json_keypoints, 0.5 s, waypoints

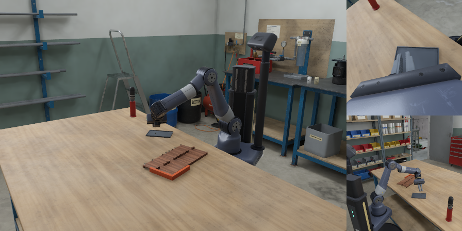R 346 -362 63, -61 -47 -64, -61 79 0, 11. Base. Camera 1806 550 660, -84 -46 -30, -48 88 0
{"arm": {"points": [418.5, -305.6, 140.6, 355.4, -373.9, 63.1, 336.3, -349.3, 63.3]}, "base": [0.0, 0.0, 0.000]}

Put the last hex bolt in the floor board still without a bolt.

{"arm": {"points": [413.8, -307.6, 97.3, 351.1, -377.0, 20.6, 332.0, -352.3, 20.3]}}
